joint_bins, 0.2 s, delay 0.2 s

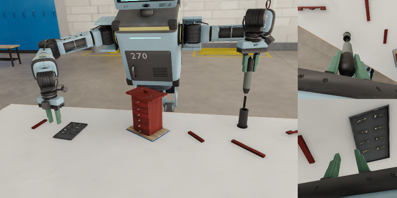R joints 104 55 -93 87 -96 77 41, 538 -373 53, 0 0 -100, 14 99 0, 36. L joints 126 88 -82 109 -83 107 -138, 384 499 279, 0 -1 -100, 34 -94 0, 32. Torso joints 411. Base. Camera 1452 287 575, -90 -20 -38, -20 98 -4

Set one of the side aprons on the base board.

128 128 128 128 128 128 128 83 122 131 125 131 125 120 128 0 128 128 128 128
